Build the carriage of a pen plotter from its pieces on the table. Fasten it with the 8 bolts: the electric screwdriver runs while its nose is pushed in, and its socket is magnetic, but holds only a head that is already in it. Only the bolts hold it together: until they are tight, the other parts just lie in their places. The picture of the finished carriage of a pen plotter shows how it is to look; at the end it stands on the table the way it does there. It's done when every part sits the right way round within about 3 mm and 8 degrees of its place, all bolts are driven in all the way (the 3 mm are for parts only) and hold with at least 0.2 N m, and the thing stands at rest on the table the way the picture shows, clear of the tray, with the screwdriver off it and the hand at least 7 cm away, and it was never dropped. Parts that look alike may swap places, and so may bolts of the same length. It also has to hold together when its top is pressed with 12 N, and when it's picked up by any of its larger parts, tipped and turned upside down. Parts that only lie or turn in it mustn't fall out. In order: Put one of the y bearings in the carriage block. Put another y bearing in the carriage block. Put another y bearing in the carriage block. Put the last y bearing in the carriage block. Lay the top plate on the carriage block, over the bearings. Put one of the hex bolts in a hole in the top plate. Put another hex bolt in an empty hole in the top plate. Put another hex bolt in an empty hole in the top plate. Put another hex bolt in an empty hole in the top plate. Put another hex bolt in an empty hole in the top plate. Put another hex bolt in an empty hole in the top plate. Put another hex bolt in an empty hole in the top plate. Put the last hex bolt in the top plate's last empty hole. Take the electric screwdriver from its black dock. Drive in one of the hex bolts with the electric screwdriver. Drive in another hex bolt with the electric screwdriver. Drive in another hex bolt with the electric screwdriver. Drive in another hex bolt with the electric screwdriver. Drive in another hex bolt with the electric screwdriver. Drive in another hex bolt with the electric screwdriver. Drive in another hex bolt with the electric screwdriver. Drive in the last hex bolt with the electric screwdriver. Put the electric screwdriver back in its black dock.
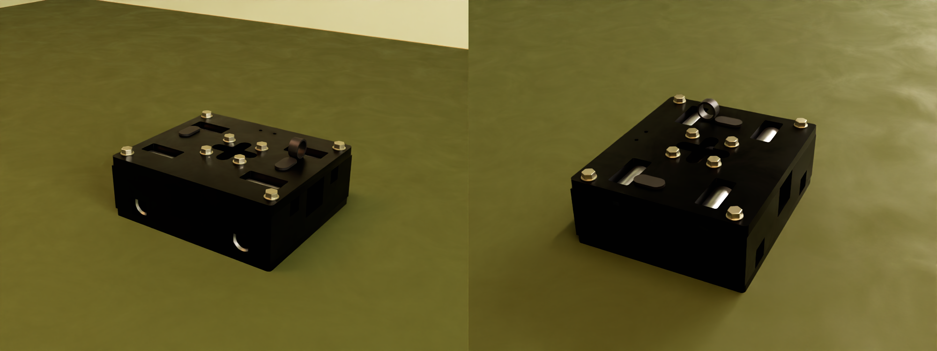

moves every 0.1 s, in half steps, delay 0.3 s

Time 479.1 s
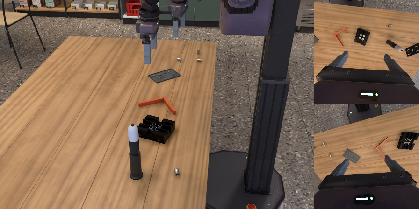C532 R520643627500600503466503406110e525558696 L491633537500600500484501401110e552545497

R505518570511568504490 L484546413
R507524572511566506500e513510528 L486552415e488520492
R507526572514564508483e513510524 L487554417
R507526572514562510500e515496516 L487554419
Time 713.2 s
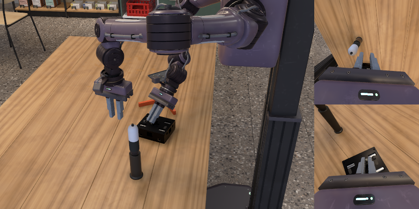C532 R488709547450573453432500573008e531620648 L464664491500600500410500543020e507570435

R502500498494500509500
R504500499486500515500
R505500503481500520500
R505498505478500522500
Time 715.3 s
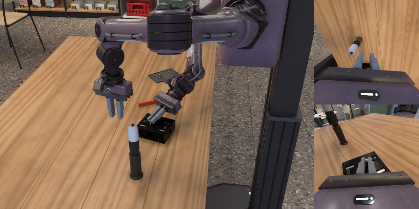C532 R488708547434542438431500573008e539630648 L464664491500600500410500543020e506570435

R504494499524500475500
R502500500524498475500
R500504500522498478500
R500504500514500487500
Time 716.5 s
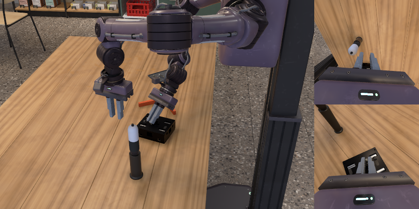C532 R488709546450573453431500573008e531621648 L464664491500600500410500543020e507570435

R507500505480500522500
R507500505478500522500
R505500505480500522500
R505500507483500519500
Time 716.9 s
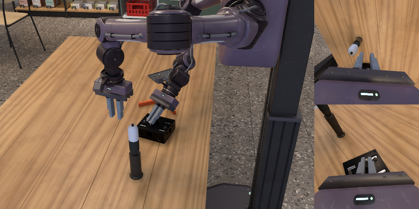C532 R488709546443562446431500573008e534623648 L464664491500600500410500543020e507570435

R505502505488500512500
R505502503495500507500e516514497
R503504504
R503504504
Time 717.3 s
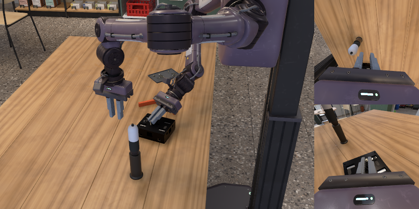C532 R488708547435544438431500572008e539629648 L464664491500600500410500543020e507570435

hold
hold
hold
hold
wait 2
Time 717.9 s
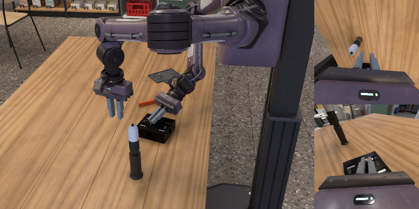C532 R489708547434541437431500572008e541631648 L464664491500600500410500543020e506570436

R503504504501502496500
R499498504510502488500
R497492507521500480500
R497492505524498475500
R500496502524500473500
R502500502524500475500
R500502500520500478500
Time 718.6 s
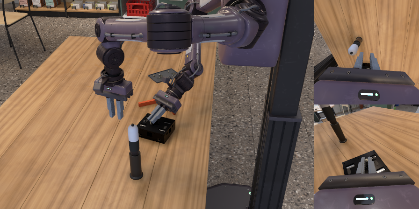C532 R488708548437551441431500573008e539627650 L464664491500600500410500543020e506570436

R500504500514500487500
hold
R500500500
R500500498
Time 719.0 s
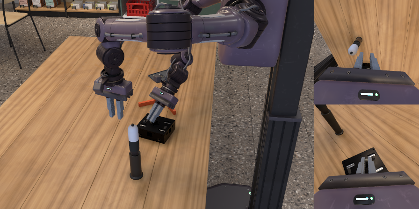C532 R488708548449571451432500573008e534621650 L464664491500600500410500543020e506570435

R499500496
R500500498498500500500
R500500498495500505500
R500500500490500512500
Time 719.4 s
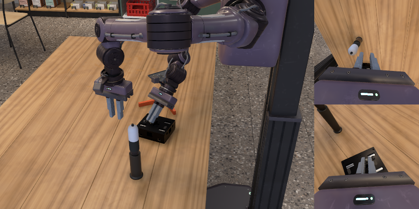C532 R487709547450573453431500573008e533621649 L464664491500600500410500543020e506570435

R502500502483500517500
R505500503480500522500
R507500505478500522500
R507500505478500522500
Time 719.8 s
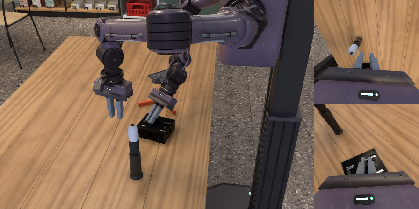C532 R487709547447569450431500573008e534623649 L464664491500600500410500543020e506570435

R507500505483500519500
R507500503488500514500
R504502501
R504504501
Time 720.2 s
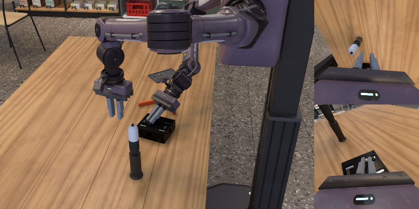C532 R487709547437550440431500573008e539628649 L464664491500600500410500543020e506570435

R504504501500500500500
hold
hold
hold
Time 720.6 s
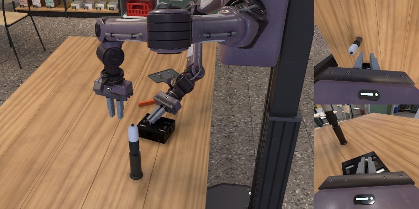C532 R488708548434542438431500573008e541631648 L464664491500600500410500543020e506570436

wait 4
R504500499506500491500
R506492497515500481500
R506490497522500478500
R504494497524500475500
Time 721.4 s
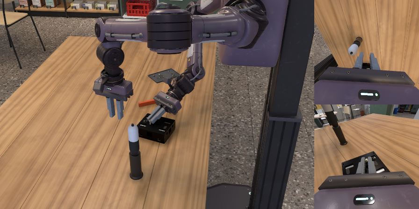C532 R488708548434542438431500573008e541631648 L464664491500600500410500543020e506570436

R502500500524500473500
R500502500524498475500
R500504500517498483500
R502504500507500493500
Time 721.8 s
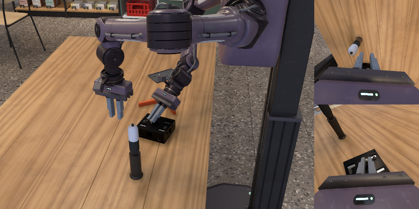C532 R489708547443562446432500573008e538625650 L464664491500600500410500543020e506570436

R500502500
R500500500
R500498498
R497500496
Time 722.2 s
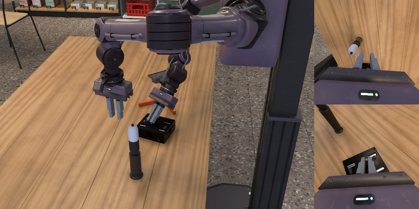C532 R488709547451573453431500573008e533622649 L464664491500600500410500543020e506570435

R499500496496500503500
R502500498492500510500
R502500502487500517500
R503498504481500520500
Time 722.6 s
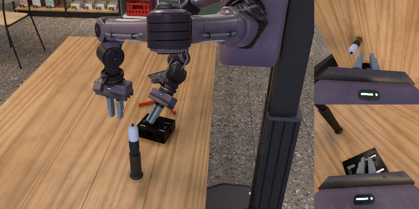C532 R487709546450573453431500573008e533622648 L464664491500600500410500543020e506570435

R505498505478500522500
R505498505478500524500
R505498505480500522500
R505500503485500517500
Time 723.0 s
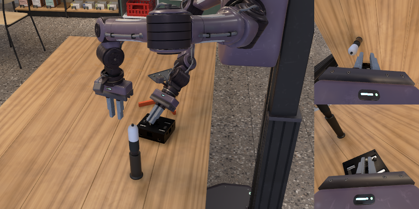C532 R487709546442560445431500573008e536625649 L464664491500600500410500543020e506570435

R505500503490500510500e502512491
R505502503
R502504502
hold
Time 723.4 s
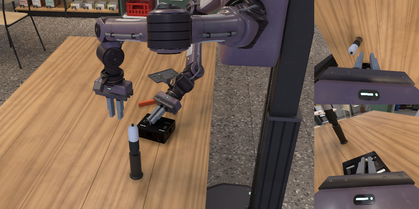C532 R488708547435543438431500572008e541630648 L464664491500600500410500543020e506570435

hold
hold
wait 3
R502498500500500502500
hold
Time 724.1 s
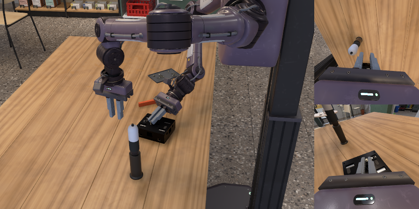C532 R488709547435542437431500572008e540631648 L464664491500600500410500543020e506570436

R502500502
R502502502500500500514
R502502500500500500506
hold
hold
